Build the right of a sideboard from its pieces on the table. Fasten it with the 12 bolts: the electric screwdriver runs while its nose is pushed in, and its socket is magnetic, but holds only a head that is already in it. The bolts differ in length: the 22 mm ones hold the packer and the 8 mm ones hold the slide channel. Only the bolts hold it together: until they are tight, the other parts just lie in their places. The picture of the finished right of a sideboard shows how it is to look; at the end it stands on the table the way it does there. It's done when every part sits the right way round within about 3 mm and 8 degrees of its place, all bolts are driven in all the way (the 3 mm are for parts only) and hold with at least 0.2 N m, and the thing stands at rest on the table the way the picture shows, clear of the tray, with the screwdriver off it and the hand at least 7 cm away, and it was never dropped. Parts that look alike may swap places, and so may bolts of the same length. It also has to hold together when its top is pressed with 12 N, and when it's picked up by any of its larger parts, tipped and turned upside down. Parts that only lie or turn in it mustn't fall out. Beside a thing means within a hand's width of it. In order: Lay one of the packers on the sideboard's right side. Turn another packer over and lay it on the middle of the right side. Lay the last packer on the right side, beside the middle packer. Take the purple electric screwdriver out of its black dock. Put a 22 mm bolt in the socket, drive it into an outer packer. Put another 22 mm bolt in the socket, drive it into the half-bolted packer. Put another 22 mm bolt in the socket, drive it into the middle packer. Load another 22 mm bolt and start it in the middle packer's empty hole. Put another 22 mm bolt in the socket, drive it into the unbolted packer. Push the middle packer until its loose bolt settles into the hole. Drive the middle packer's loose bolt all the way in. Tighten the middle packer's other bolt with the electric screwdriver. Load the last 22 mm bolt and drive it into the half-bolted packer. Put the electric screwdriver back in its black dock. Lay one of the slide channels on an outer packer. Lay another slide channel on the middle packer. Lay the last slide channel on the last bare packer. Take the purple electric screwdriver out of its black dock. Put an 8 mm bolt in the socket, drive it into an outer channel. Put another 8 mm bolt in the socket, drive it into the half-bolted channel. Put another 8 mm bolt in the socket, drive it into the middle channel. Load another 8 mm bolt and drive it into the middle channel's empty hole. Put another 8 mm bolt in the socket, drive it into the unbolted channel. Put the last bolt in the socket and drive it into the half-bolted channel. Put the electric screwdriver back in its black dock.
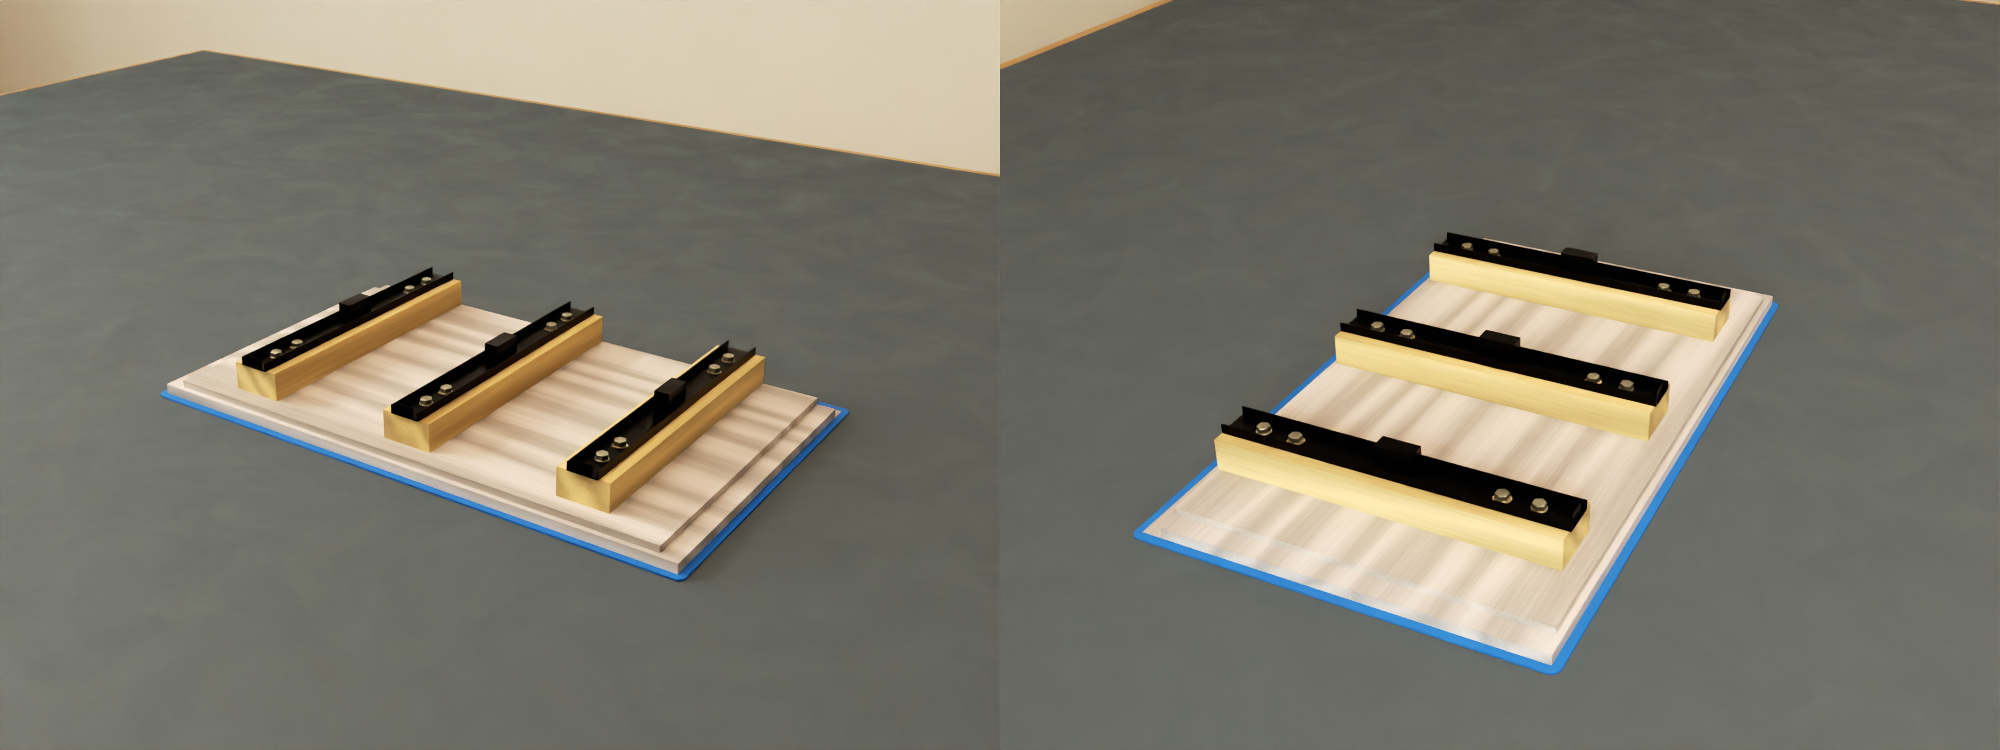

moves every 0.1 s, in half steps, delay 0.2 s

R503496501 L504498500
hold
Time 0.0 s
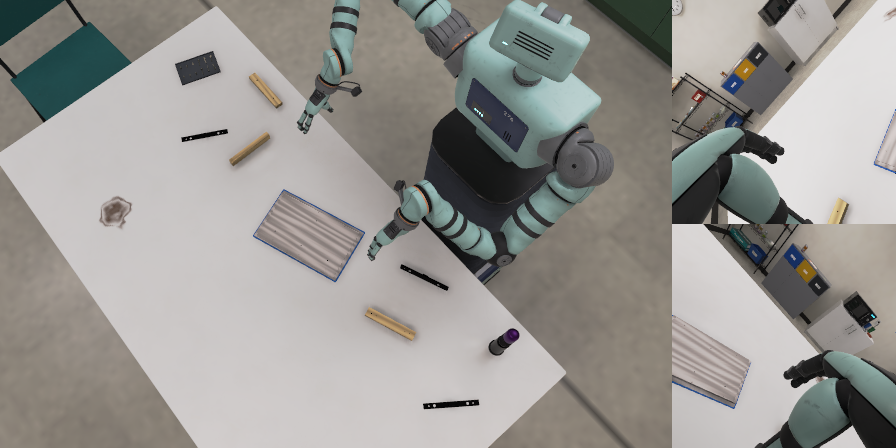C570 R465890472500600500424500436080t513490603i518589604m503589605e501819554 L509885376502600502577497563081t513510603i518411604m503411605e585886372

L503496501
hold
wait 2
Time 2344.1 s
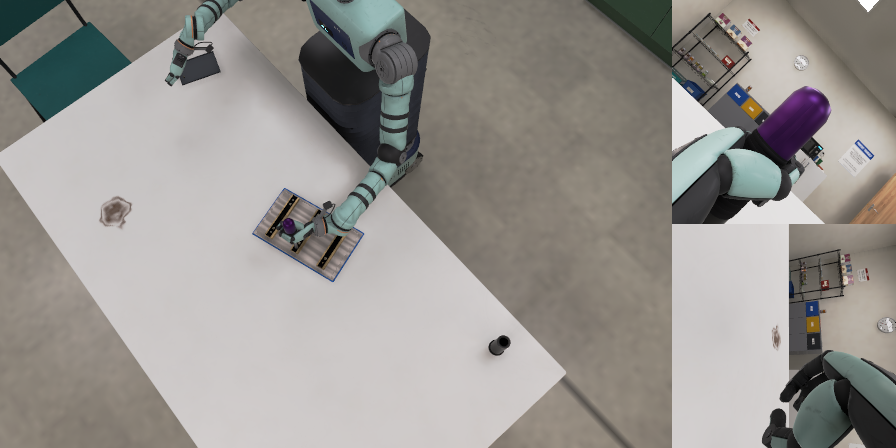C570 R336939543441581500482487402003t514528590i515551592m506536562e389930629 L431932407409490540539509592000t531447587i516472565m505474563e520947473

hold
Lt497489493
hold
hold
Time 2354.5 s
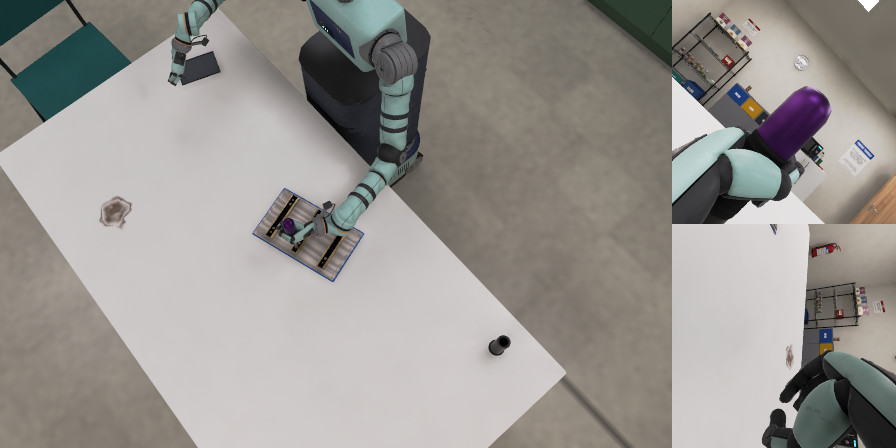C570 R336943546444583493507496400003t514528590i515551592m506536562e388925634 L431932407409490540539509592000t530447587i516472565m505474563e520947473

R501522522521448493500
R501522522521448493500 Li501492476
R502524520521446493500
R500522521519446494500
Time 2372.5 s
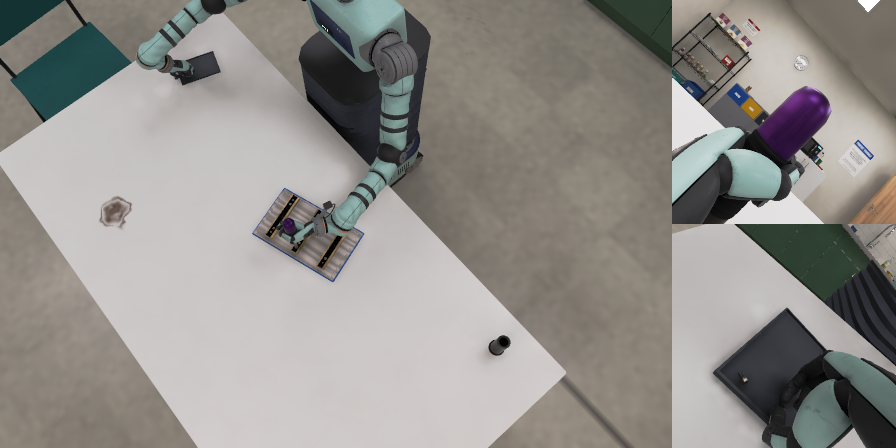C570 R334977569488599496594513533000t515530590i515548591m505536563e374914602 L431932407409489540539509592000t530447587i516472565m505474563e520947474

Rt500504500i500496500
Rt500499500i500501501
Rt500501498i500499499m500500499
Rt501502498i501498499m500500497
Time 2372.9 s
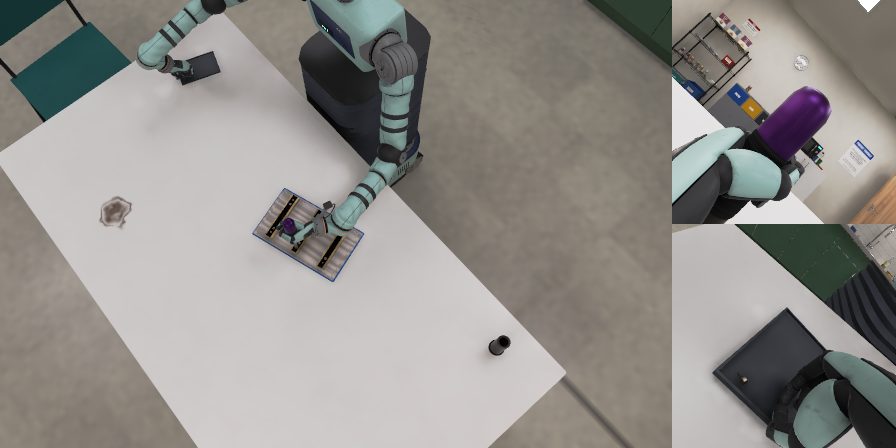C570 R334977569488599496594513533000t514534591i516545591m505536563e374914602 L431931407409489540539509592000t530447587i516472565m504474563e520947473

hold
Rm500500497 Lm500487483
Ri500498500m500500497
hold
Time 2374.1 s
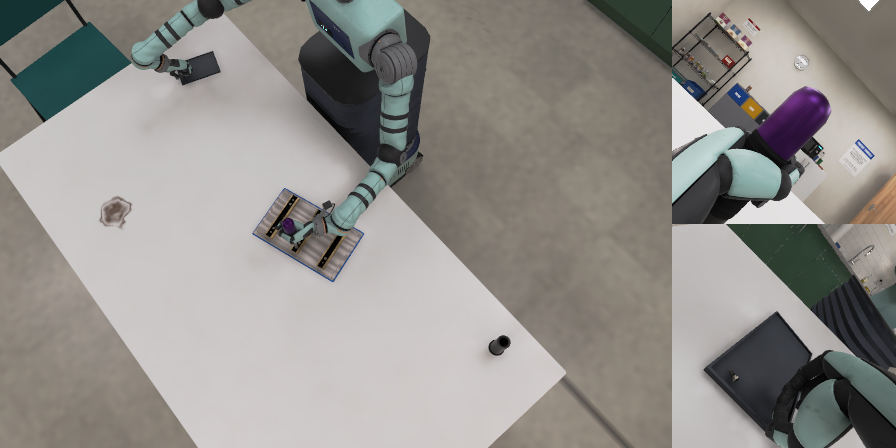C570 R337973565503599489595501532000t515533590i516544591m505537557e374911596 L431931406409490540539509592000t530447587i516472565m504474563e521947473

R561470424472504491500m500500501 L504478502m501486484
R561470424472504491500 L500462504
R559472425472504491500 L498454513500504500500
R558472424473504492500 L490446524500508500500
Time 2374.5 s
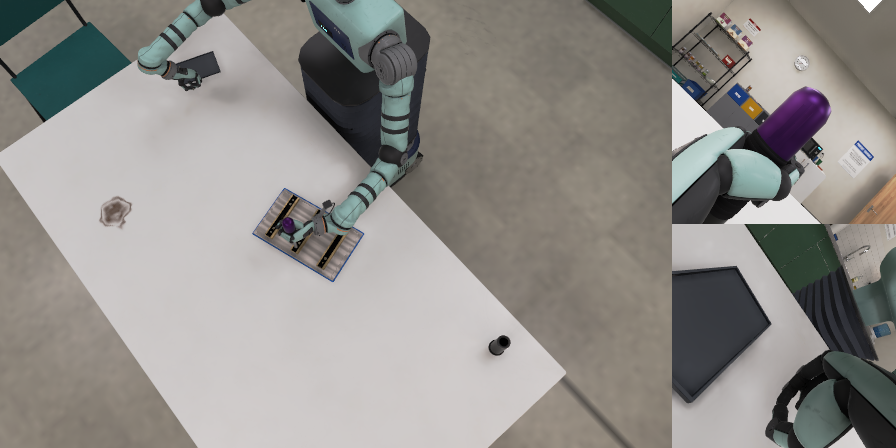C570 R350967547509595469595501530000t515533590i516544591m505537558e375915601 L431927406409489540539508592000t530447587i516472565m505474563e522946472

R556472420473504492500 L483444535501512502500
R559472421473504492500 L476446551501518502500
R560468423473506492500 L471446562502522499500m500487483
R558464424473506492500 L468444566502524499500
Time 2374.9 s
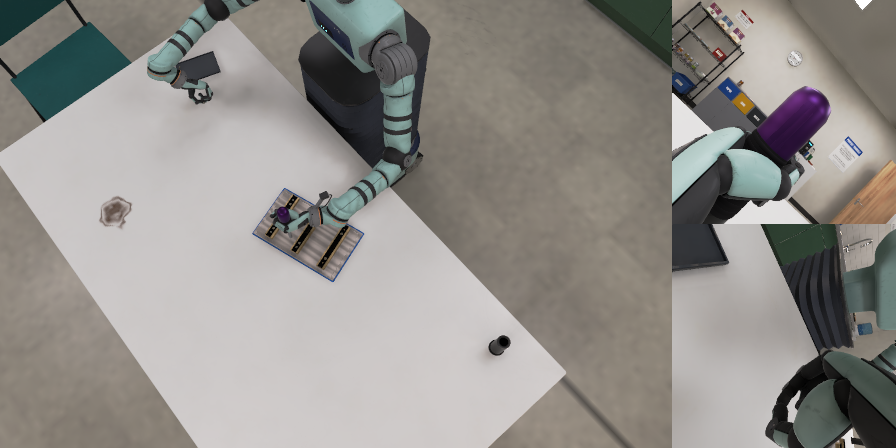C570 R363962528513586451596501527000t515533590i516544591m505537558e378920599 L427916414413487548547508588000t530447587i516472565m505474563e525943468

R558464424474504494500e525532467 L468444566503524501500
R555466423474504494500 L470446570503524501500
R552466422474504494500 L471448574501524502500
R553468424474504494500 L470446572501524502500
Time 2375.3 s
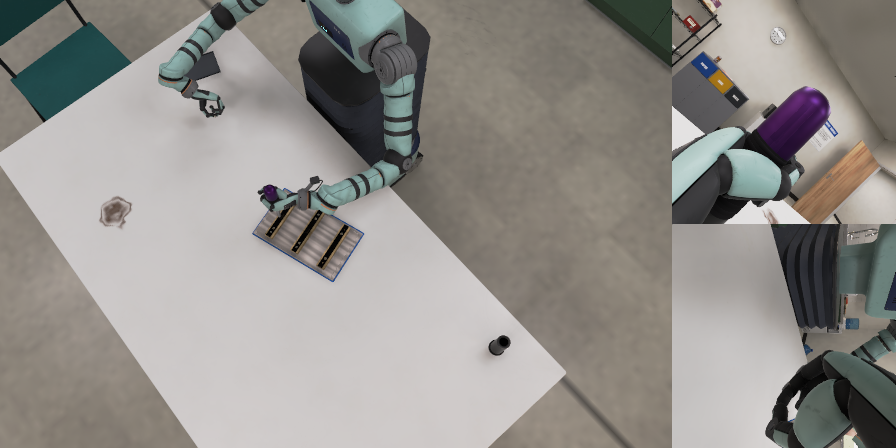C570 R375954510515575435597501524000t515533590i516544591m505537558e383926592 L420904430423485562562505578000t530447587i516472565m505474563e524940464

R557470426472504495500 L469444571502524499500
R559466425472506495500 L467446572502524499500m499486484
R559464425474506494500 L467448572501524502500
R559466425474504494500 L467448572501524502500
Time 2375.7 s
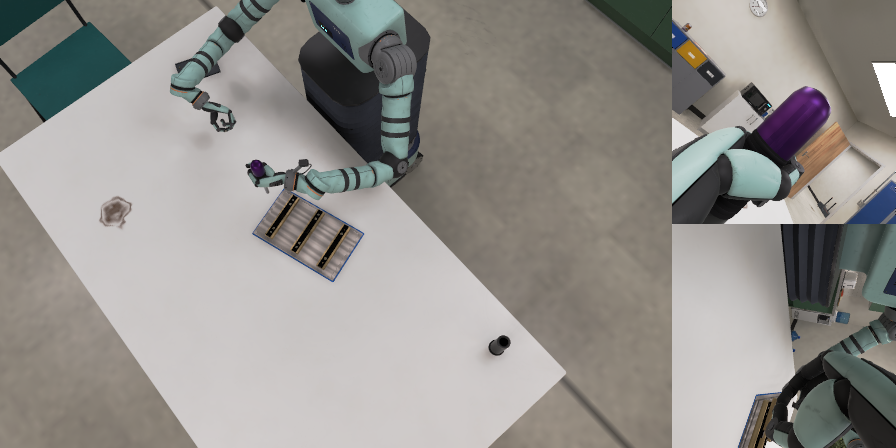C570 R387947492516560422598502521000t515534590i516544591m505537558e389931583 L413893446436483575575504566000t530447587i516472565m505474563e520935459

R559468425474504494500 L467448572501524502500
R557468426474504494500e537506452 L468450569502522499500
R555468430475504496500e522496462 L469452563502520499500
R545472442477506497500e509490472 L477460552500518500500
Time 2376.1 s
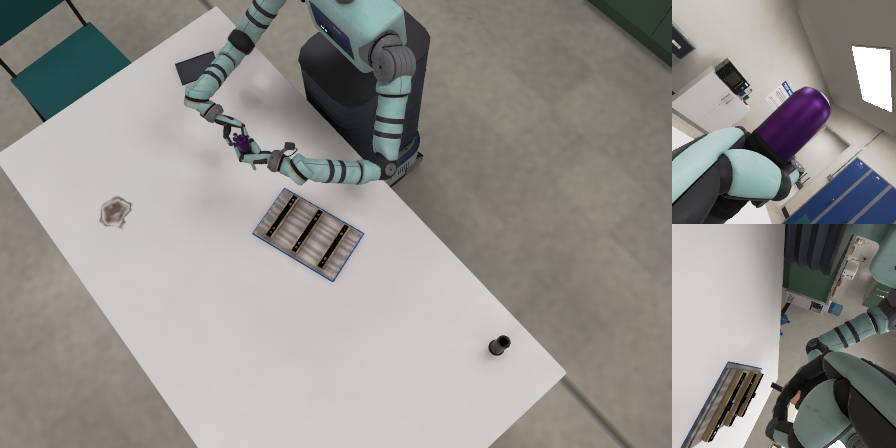C570 R400940474516543411598500518000t515534590i516544591m505537558e398934572 L405883461450481585586504551000t530447587i516472565m504474563e510930456

R533478461483504498500 L483468539500514500500m501487483
R517488481e503494489 L490480524
hold
L502496503498500501500
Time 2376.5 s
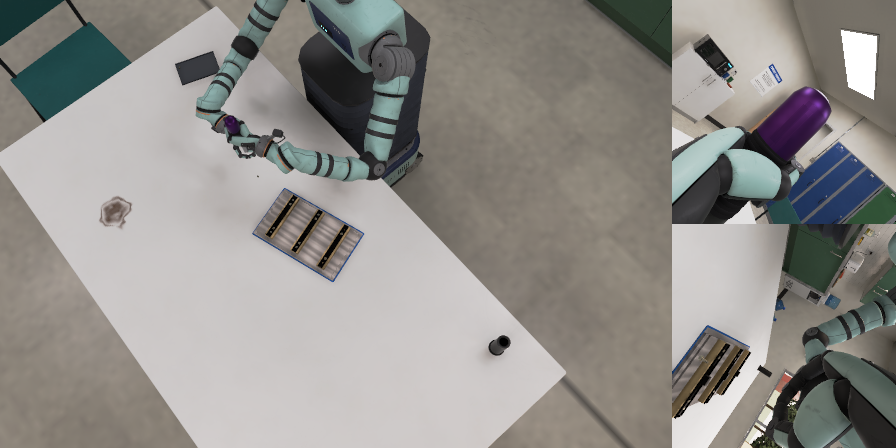C570 R407936464515532407599500516000t515534590i516544591m505537558e399932568 L402877470459480589590504542000t530447587i516472565m505474563e504927455

hold
hold
L499494503
hold
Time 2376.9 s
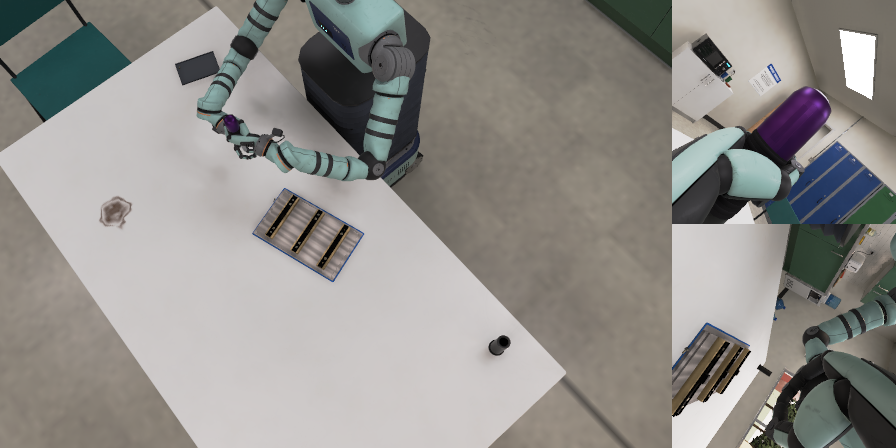C570 R407936464514532406599501516000t515534590i516544591m505537558e399932568 L402877470459480589590504542000t530447587i516472565m505474563e504927455

hold
hold
hold
hold
hold
hold
hold
Lm500486484
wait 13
Lm499487484
hold
hold
Li500491476
hold
Lm500487484
Lt498489493
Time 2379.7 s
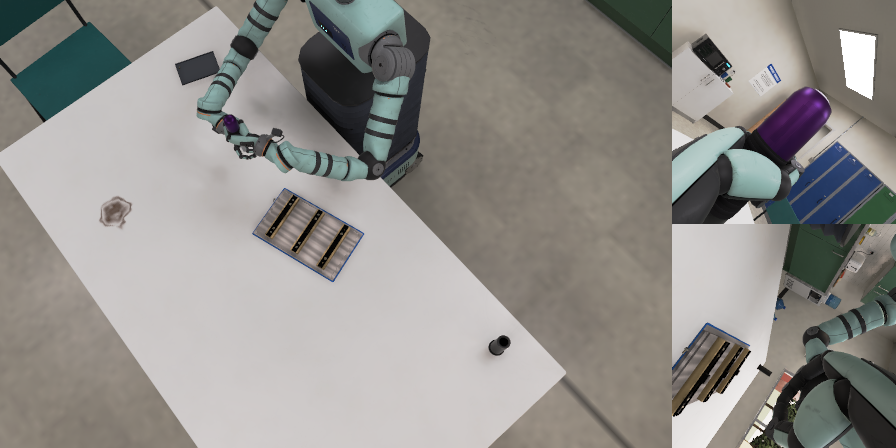C570 R407936464514532406599501515000t515534590i516544591m505537558e399932568 L401877470459480589590504542000t530447587i516472565m504474563e503927455

Lm501487484
hold
hold
Li501492476
hold
hold
hold
hold
hold
Li501492476
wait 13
Lm500487483
hold
hold
hold
hold
hold
hold
hold
hold
hold
hold
Li502492476
hold
hold
hold
L502496503497500499500i501492476
hold
hold
hold
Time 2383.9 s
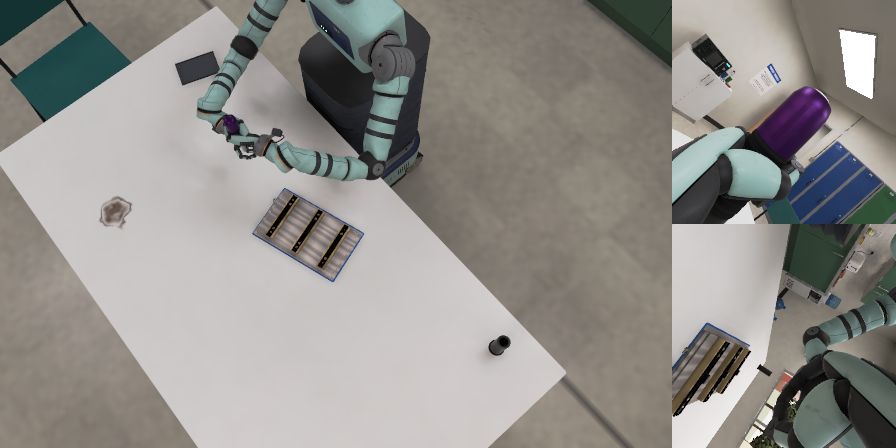C570 R407936464514532406599501515000t515534590i516544591m505537558e399932568 L401877470459480589590504542000t530447587i516472565m505474563e504927455

hold
Lm500486484
hold
Li500492476
hold
hold
hold
hold
hold
hold
hold
hold
hold
Li501492476
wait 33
Lt497489493m501487483
hold
hold
hold
Lt498489493
hold
hold
Lm500487483
hold
hold
Li502492476
hold
hold
hold
Lt498489493i501492476
Lm500486484
hold
hold
hold
hold
hold
Li500492476
Lm499487484
hold
hold
hold
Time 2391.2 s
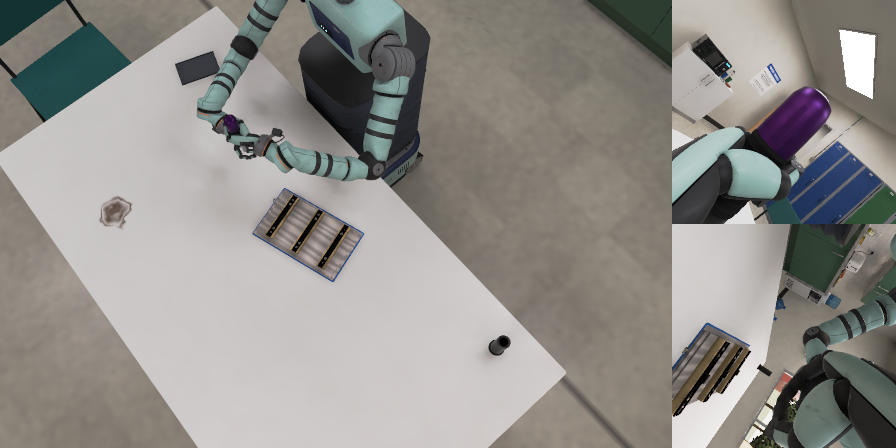C570 R407936464514532406599501515000t515534590i516544591m505537558e399932568 L401877470459480589590504542000t530447587i516472565m504474563e504927455

hold
hold
Lm501487484
hold
Li501492476
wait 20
Lm500487483
hold
hold
hold
Li502492476
Lt499489493
hold
hold
Li501492476
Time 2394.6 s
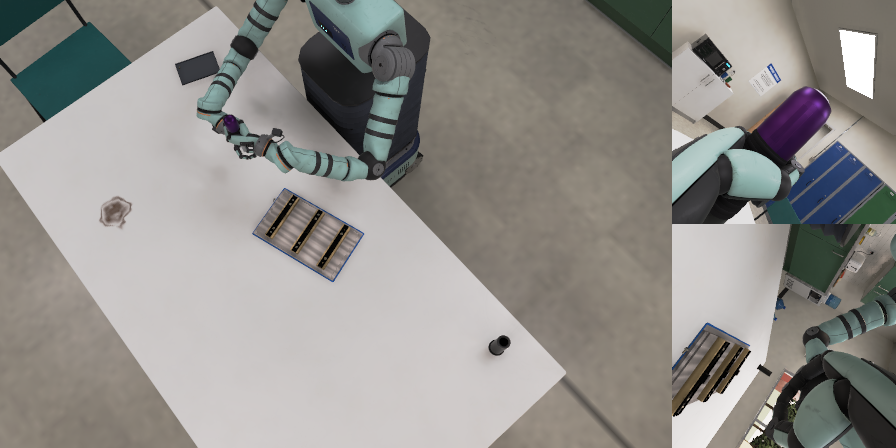C570 R407936464514532406599501515000t515534590i516544591m505537558e399932568 L401877470459480589590504542000t531447587i517472565m505474563e504927455

R502502503m500500501
R505520502t500499500i499502501e498500501
R515526503507504496500t500497500i499504501m500500502e494500506
R540510505524510486500t500493500i499508500 Li500492476
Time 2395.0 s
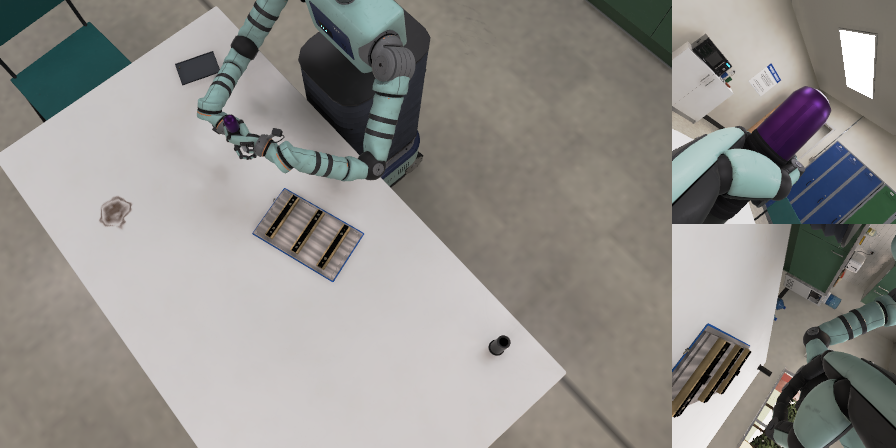C570 R408938464514532406599501515000t515534590i516544591m505537559e399932568 L402877470459480589590504542000t531447587i517472565m505474563e503927455

R566490506539516480500m500500502
R582478507546520476500m500500502 Lt497489493m500486484
R585474507550520474500
R584472506550520474500
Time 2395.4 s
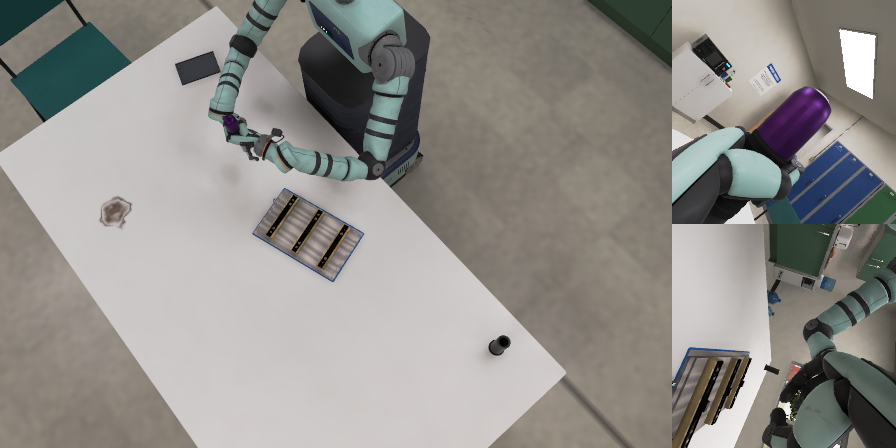C570 R418939465510551414599487504003t515528590i515551591m505537561e398933570 L401877470459480589590504542000t531447587i516472565m505474563e504927455

R583470504550520474500
R583470504550520474500
R578470504550520474500
R573474503550520474500
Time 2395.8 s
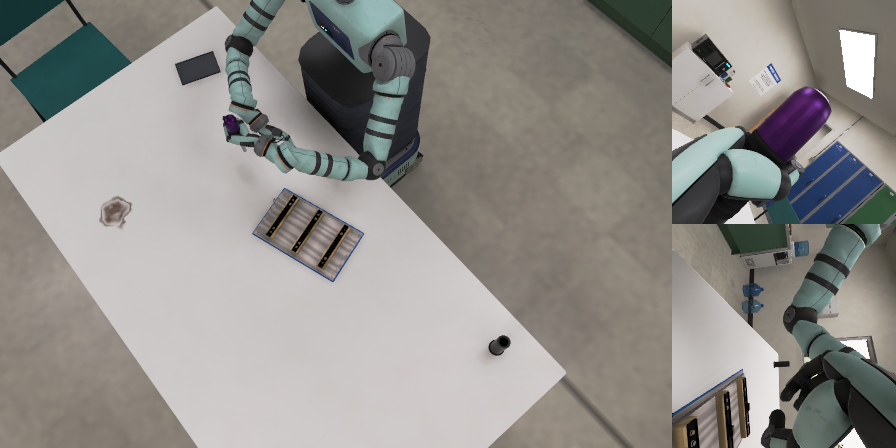C570 R439934466511580441593470477005t515527590i515552591m505537562e396924562 L401877470459480589590504542000t530447587i516472565m505474563e503927455

R564480500545524474500
R549490497540530477500
R532500496537534479500
R512512493531538482500
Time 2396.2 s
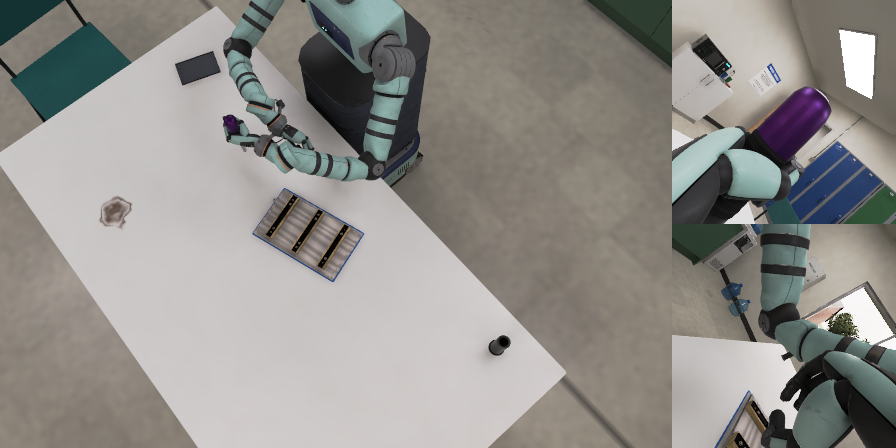C570 R452931466518592466581466452005t515527590i515552591m505537562e397918555 L402877469459480589590504542000t530447587i516472565m505474563e503927455

R495526487525544488500
R477538483520548491500 Lt498489492
R460548481518552495500
R447554479515556498500 Li501492476
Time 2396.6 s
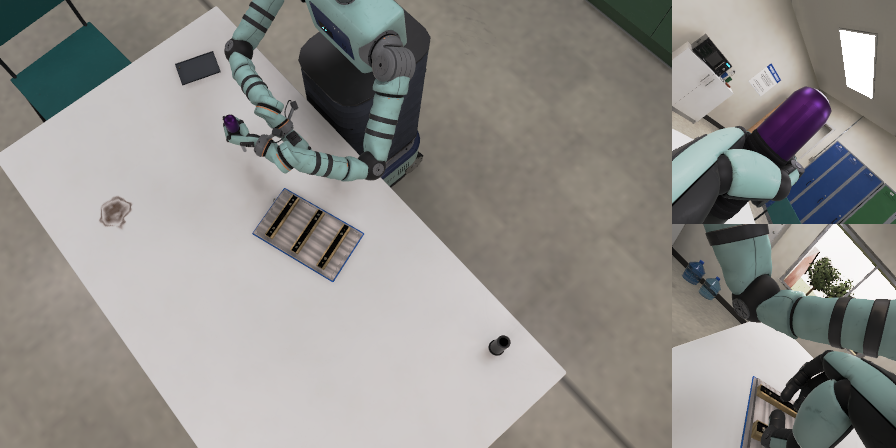C570 R453937463522596483553473420005t515527590i515552591m505537562e398916553 L402877470459480589590504542000t530447587i516472565m505474563e503927455

R442558478513558499500
R441556476513558499500
R441556476513560499500
R441556476514560501500
